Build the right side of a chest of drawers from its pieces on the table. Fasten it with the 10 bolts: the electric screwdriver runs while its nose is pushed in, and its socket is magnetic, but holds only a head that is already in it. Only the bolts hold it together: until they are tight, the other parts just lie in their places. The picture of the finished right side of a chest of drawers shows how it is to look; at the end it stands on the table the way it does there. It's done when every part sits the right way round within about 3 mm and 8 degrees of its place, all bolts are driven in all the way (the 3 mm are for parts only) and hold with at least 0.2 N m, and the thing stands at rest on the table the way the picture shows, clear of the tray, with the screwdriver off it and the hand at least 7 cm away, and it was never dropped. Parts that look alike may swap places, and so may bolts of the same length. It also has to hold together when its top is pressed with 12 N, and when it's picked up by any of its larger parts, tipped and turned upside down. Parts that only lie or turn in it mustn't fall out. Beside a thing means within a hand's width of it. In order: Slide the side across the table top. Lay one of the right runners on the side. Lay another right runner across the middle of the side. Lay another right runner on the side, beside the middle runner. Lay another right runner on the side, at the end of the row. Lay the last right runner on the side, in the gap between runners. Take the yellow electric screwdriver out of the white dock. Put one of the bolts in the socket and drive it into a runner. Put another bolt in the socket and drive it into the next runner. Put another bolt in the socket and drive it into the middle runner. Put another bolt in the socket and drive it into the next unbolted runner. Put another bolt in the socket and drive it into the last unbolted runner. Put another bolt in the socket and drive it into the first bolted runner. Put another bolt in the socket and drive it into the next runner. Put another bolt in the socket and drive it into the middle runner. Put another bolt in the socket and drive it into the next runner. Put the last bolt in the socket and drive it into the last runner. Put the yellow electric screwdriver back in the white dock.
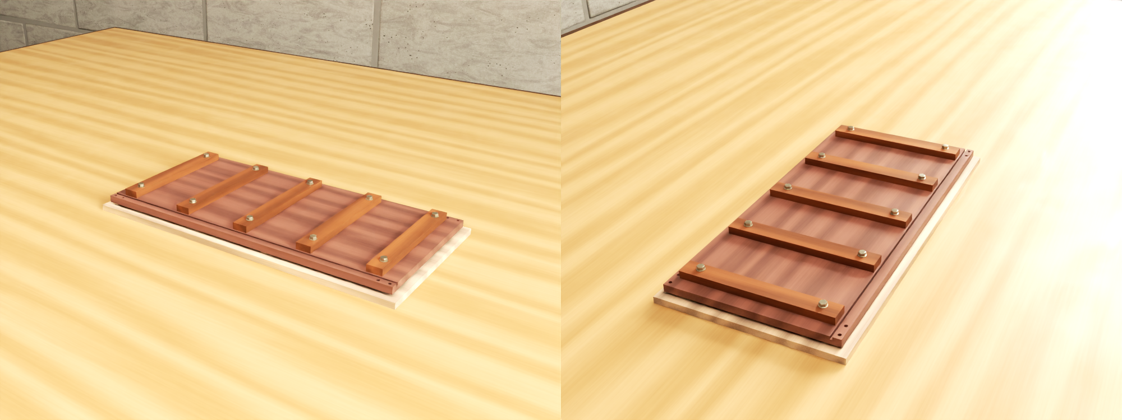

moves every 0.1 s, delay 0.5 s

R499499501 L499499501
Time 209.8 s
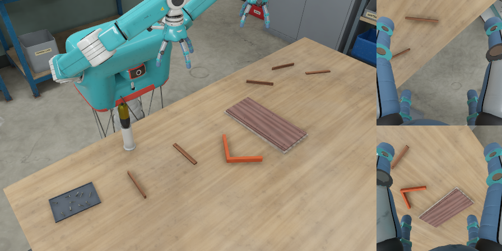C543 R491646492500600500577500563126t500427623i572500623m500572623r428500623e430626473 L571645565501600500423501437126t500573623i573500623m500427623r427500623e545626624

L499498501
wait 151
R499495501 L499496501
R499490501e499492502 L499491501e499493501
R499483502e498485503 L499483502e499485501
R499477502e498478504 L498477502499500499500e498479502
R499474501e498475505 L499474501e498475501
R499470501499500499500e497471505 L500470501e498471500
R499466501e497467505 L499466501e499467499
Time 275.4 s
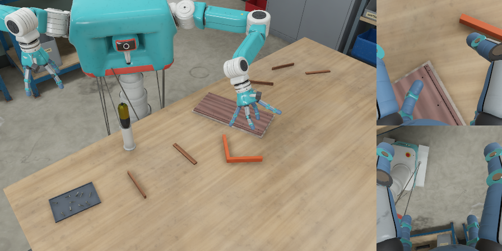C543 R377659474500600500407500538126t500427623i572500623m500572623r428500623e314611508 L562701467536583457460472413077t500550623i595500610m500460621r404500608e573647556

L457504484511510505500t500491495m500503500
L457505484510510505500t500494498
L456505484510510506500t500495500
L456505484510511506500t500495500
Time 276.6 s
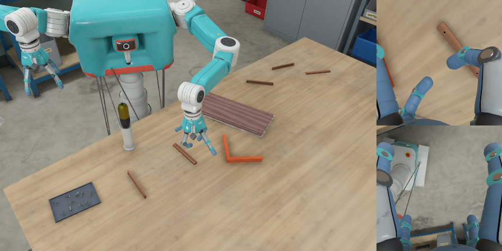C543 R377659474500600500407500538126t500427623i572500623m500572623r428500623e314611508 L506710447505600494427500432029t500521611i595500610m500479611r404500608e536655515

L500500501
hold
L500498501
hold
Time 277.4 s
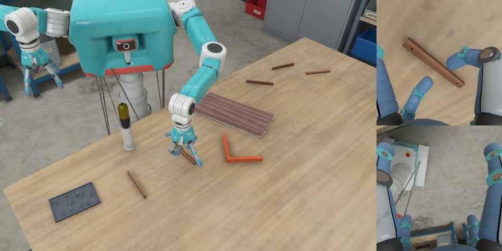C543 R377659474500600500407500538126t500427623i572500623m500572623r428500623e314611508 L497715444500600500422500437029t500521611i595500610m500479611r404500608e525658511

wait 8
L501500503t500500499m500502499
L502503507500499500500t500497498i499500500m500507497r502500501
L503508511t500493496i497500502m500512493r504500504
L503512513t500491495i495500504m500514492r506500505
L503513511t500502502i502500498m500496503r497500497
L501511507r496500496
L500506503
L500502501m500495502
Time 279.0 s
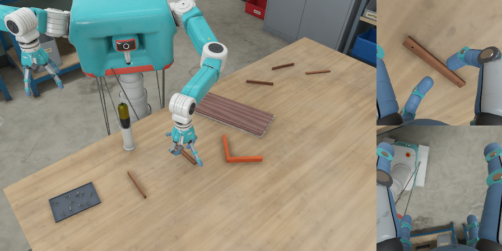C543 R377659474500600500407500538126t500427623i572500623m500572623r428500623e314611508 L498716445500600500423500437026t500520610i594500610m500481610r404500609e527658512

hold
hold
Li504500497
hold
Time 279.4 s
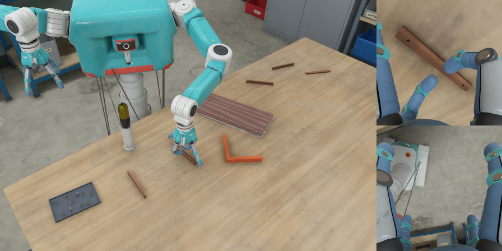C543 R377659474500600500407500538126t500427623i572500623m500572623r428500623e314611508 L499722449500600500423500437019t500518610i589500614m500485609r406500610e531662514

hold
Li503500497
Li503500497
Li503500497
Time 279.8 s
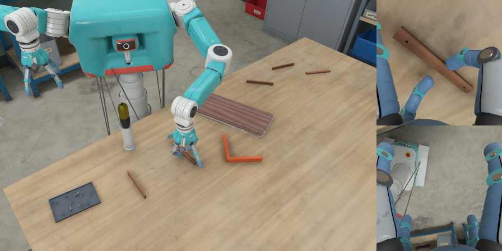C543 R377659474500600500407500538126t500427623i572500623m500572623r428500623e314611508 L499723449500600500423500437026t500520611i590500614m500481611r404500608e531662514

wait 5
L500499501
L500501501
L500503501
L499504501
L500503500
L500502500
hold
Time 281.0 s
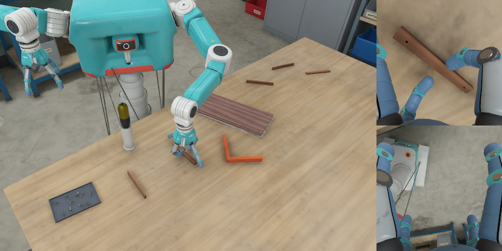C543 R377659474500600500407500538126t500427623i572500623m500572623r428500623e314611508 L499723449500600500423500437026t500520611i593500611m500480611r404500608e531662514

L499500501
L500500501
L500501501
L500501501
